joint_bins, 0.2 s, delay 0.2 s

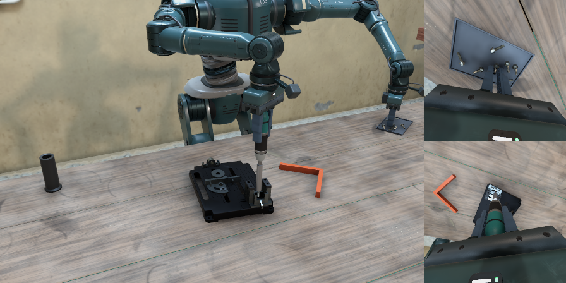R joints 92 26 -88 61 -90 92 5, 597 -189 226, 1 0 -100, 50 -87 1, 30. L joints 63 89 -97 95 -94 56 47, 320 526 17, 0 0 -100, 64 -77 0, 10. Torso joints 394. Base. Camera 1364 -634 655, -82 34 -45, 38 92 0

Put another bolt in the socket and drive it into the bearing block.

127 129 128 129 127 127 129 0 128 128 128 128 128 128 128 0 128 128 128 128
